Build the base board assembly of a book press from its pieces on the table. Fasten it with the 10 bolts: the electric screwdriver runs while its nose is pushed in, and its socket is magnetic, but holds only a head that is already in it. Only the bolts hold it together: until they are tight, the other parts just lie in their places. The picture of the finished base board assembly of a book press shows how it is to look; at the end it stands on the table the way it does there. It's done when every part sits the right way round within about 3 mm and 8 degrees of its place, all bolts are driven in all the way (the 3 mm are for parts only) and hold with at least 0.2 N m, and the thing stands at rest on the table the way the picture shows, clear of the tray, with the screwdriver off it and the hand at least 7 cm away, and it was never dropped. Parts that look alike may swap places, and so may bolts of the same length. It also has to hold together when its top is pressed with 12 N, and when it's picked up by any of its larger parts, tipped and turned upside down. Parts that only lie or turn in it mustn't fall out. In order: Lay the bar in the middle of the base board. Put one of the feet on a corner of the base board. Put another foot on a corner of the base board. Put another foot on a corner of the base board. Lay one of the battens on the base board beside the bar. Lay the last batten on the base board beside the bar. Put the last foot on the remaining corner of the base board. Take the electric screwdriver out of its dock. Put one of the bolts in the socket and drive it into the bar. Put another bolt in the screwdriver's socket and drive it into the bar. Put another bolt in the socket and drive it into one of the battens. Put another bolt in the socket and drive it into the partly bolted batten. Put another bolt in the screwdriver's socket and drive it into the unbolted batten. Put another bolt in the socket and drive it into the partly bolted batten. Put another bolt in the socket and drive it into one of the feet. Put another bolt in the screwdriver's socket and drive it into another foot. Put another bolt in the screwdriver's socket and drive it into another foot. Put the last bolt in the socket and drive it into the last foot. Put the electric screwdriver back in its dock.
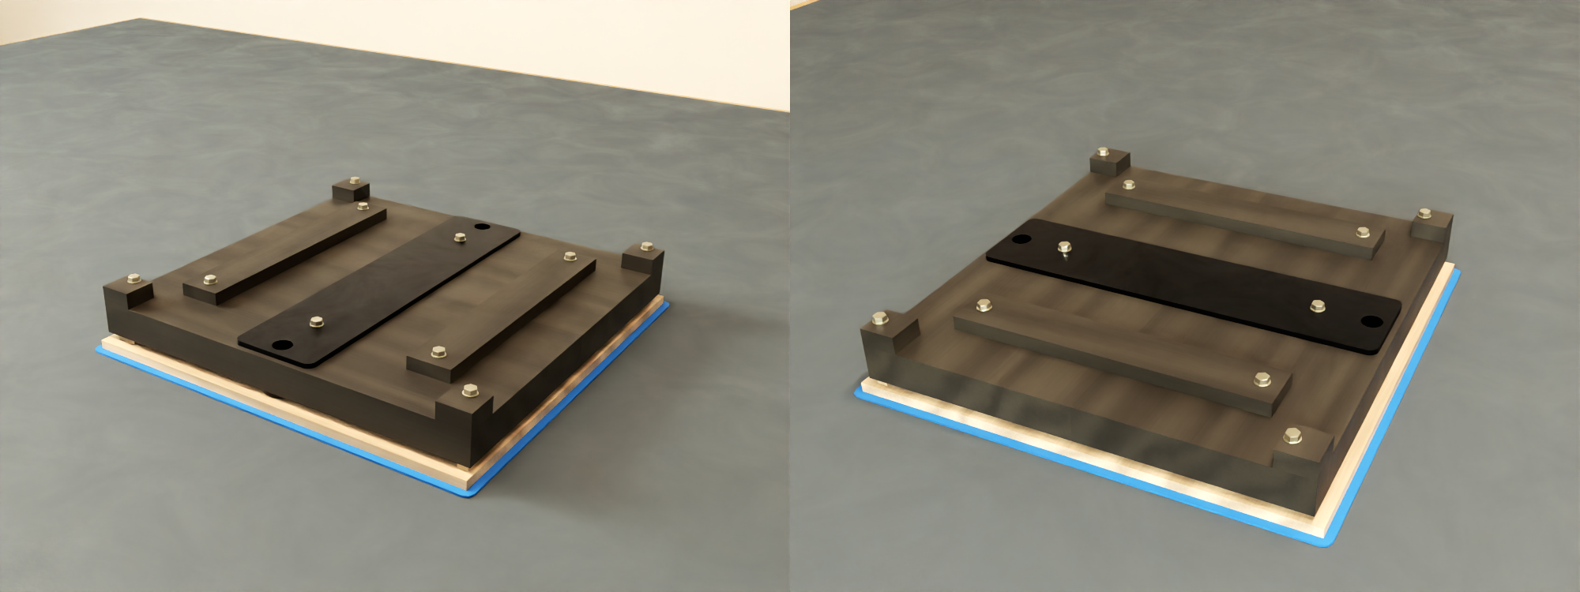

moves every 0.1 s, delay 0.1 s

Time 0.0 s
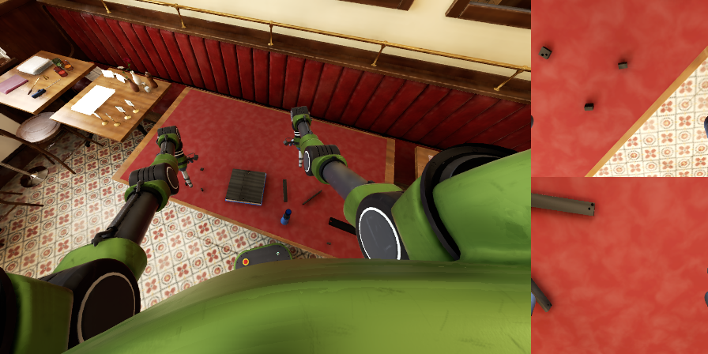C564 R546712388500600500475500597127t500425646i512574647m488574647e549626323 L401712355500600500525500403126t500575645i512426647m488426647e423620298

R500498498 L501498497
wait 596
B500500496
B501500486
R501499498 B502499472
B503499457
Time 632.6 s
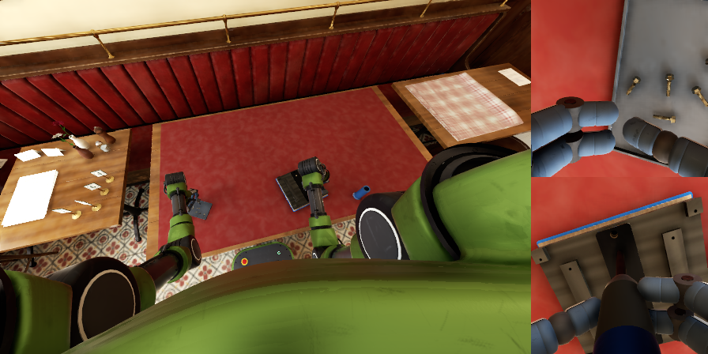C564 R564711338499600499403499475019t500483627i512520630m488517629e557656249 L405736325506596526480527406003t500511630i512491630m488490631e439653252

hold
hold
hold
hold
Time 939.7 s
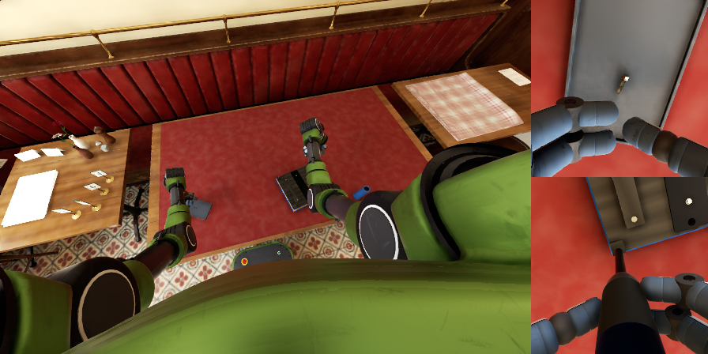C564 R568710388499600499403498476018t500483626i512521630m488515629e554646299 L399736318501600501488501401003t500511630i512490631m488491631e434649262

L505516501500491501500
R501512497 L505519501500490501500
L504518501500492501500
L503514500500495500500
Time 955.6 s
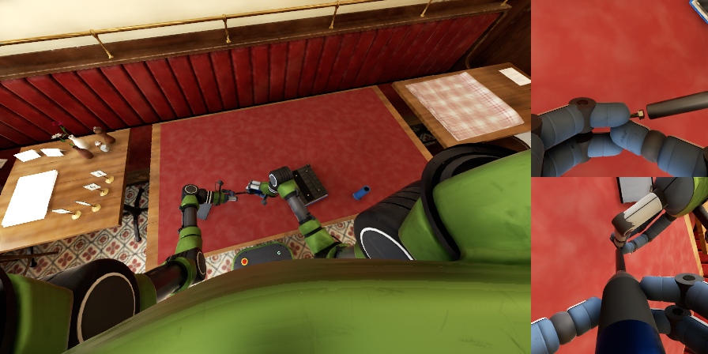C564 R486707328423562515442423525018t500483627i512521631m488515630e559656248 L460729331550576541584469455000t500503628i512498630m488497630e444655242

L503497499
hold
hold
hold
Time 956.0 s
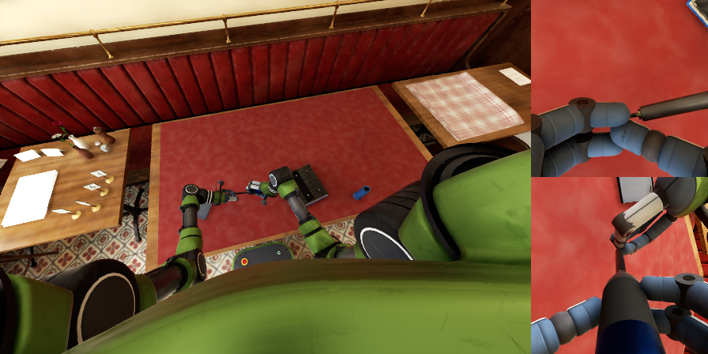C564 R486707328423562515442423525018t500483627i512521631m488515630e559656248 L461728331550576541584469455000t500503628i512498630m488497630e444655242

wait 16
Lt500498499i500501499m500502499
Lt500499500
L501498499t500500501i500500499m500501499
Li500499500m500501500
L500499499t500501501
L498501500m500501500
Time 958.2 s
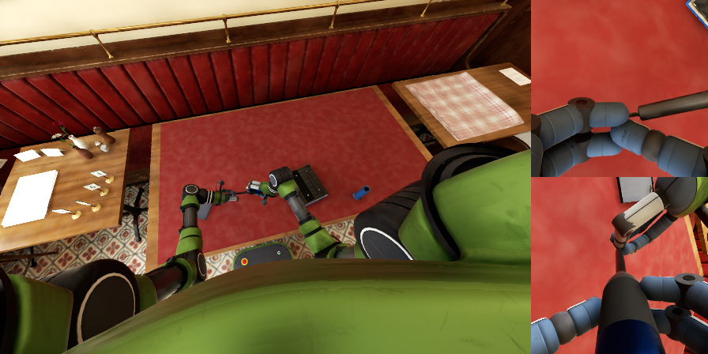C564 R486707328423562515442423525018t500483627i512521631m488515630e559656248 L461728331550576541584469455000t500503628i512497630m488496630e444655242

L495504500
L492506501m500500499
L490507501
L490508502
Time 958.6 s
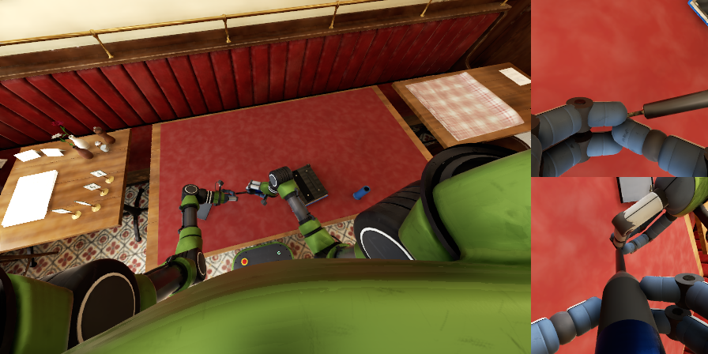C564 R486707328423562515442423525018t500483627i512521631m488515630e559656248 L460729331550576541584469455000t500504629i512496631m488496631e443655243

L492508501
hold
L497502500500500500500
hold
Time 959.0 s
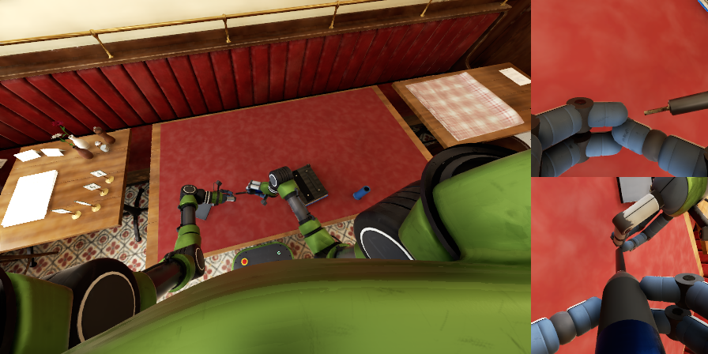C564 R486707328423562515442423525018t500483627i512521631m488515630e560656248 L457731332550576541584469455000t500504629i512496630m488496631e442655245

hold
hold
hold
Ri500486495
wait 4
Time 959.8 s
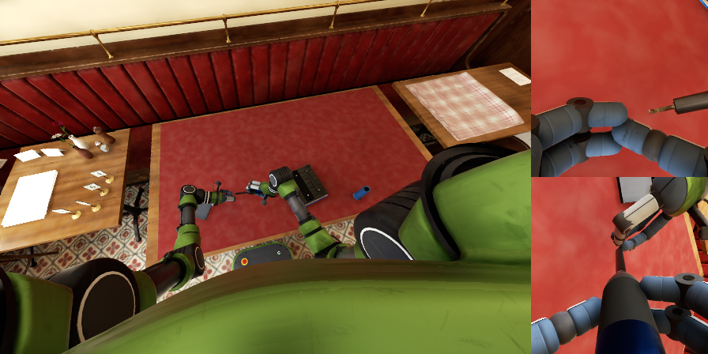C564 R486707328423562515442423525018t500483627i512521631m488515630e559656248 L457731332550576541584469455000t500504629i512496630m488496631e442655246

hold
hold
hold
Rt500512493
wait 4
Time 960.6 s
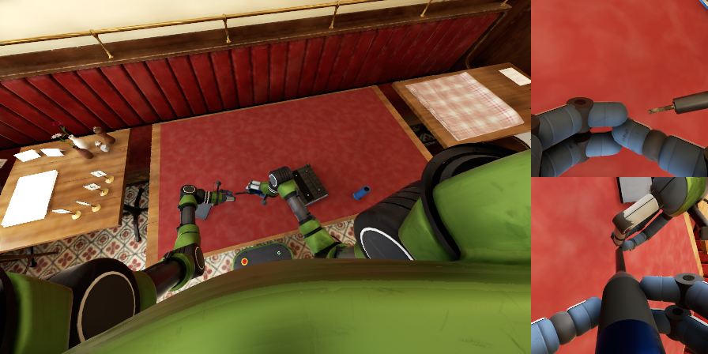C564 R486707328423562515442423525018t500483627i512521631m488515630e559656248 L457731332550576541584469455000t500504629i512496630m488496631e442655246

hold
hold
hold
hold
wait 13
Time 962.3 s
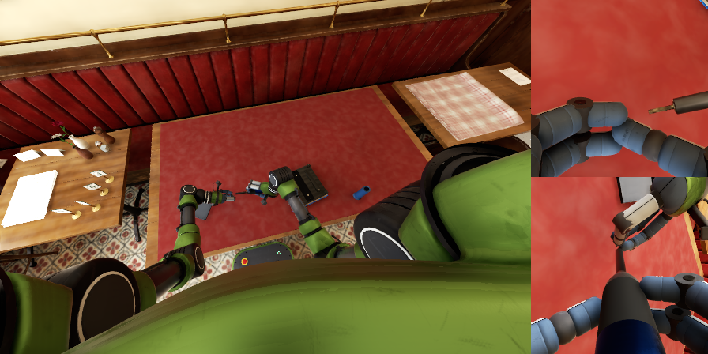C564 R486707328423562515442423525018t500483627i512521631m488515630e559656248 L457731332550576541584469455000t500504629i512496630m488496631e442655246

hold
hold
hold
hold
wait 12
